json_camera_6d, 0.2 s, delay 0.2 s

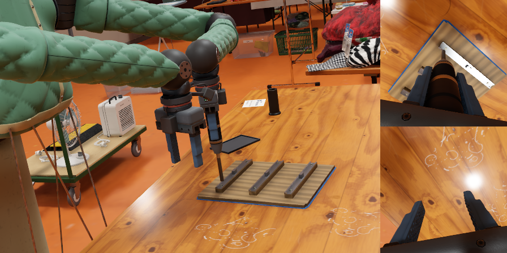R -8 74 1279, 16 95 29, 73 9 -68, 60. L 65 16 1509, 16 94 29, 4 -30 95, 35. Camera 635, -15 -95 -29
{"right": {"position": [-0.008, 0.074, 1.279], "rotation": [0.666, -0.315, 0.676, 0.729, 0.085, -0.679], "gripper": 0.060}, "left": {"position": [0.065, 0.016, 1.509], "rotation": [-0.986, 0.141, 0.086, 0.041, -0.300, 0.953], "gripper": 0.035}}

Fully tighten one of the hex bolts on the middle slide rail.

{"right": {"position": [-0.008, 0.074, 1.279], "rotation": [0.666, -0.315, 0.676, 0.730, 0.084, -0.679], "gripper": 0.060}, "left": {"position": [0.115, 0.004, 1.472], "rotation": [-0.986, 0.142, 0.086, 0.040, -0.301, 0.953], "gripper": 0.000}}
